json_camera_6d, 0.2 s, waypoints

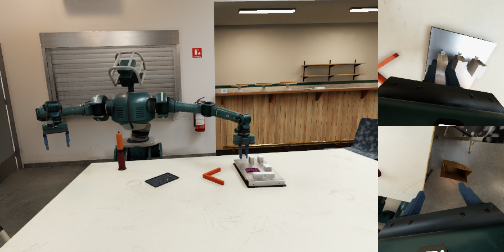R -696 107 1164, 4 98 18, -83 13 -54, 84. L 305 169 1229, 3 98 18, 100 -3 0, 21. Base. Camera 467, -4 -98 -18
{"right": {"position": [-0.696, 0.107, 1.164], "rotation": [0.555, 0.126, -0.822, -0.831, 0.133, -0.540], "gripper": 0.084}, "left": {"position": [0.305, 0.169, 1.229], "rotation": [-0.006, -0.176, 0.984, 0.999, -0.035, 0.000], "gripper": 0.021}, "base": [0.000, 0.000, 0.000]}

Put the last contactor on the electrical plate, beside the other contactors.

{"right": {"position": [-0.696, 0.107, 1.164], "rotation": [0.555, 0.126, -0.822, -0.831, 0.133, -0.540], "gripper": 0.084}, "left": {"position": [0.303, 0.172, 1.230], "rotation": [-0.005, -0.176, 0.984, 0.999, -0.034, -0.001], "gripper": 0.011}, "base": [0.000, 0.000, 0.000]}
